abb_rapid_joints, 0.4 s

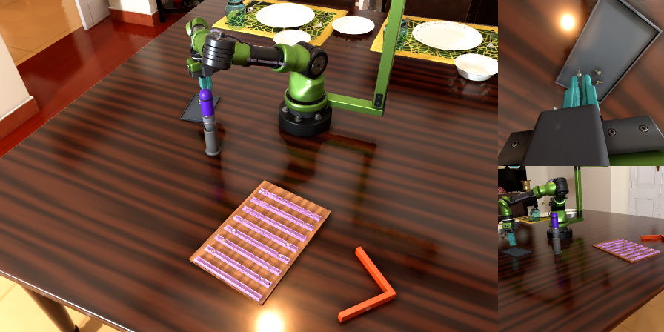R joints 27 67 -86 121 44 92 138, 19 -343 46, 3 3 -100, 77 -64 0, 5. Camera 1064 321 819, -66 -33 -68, -41 91 -4
MoveAbsJ [26.7,67.1,-86.0,120.9,43.8,92.3,138.0], vmax, fine, tool0;
g_MoveTo 5.4;

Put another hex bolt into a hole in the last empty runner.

MoveAbsJ [13.6,58.7,-96.7,117.5,31.0,95.1,137.2], vmax, fine, tool0;
g_MoveTo 4.9;
